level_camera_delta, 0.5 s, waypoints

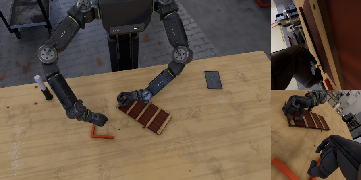R -189 1124 520, 0 100 0, 100 0 6, 12, tips 14 22 90, 14 56 92, 5 36 62, -8 34 55, -18 33 50. L -93 1169 663, -70 46 -54, 58 -8 -81, 4, tips 15 -27 91, 15 -52 92, 5 -36 62, -8 -34 55, -18 -33 50. Base. Camera 1200, 1 84 55, 100 -1 0

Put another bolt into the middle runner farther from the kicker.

R500500500t500500500i501501500m500500500l500500500 L536480510509483500499t500500500i500500500m500500500r500500499l500500500 B500500500
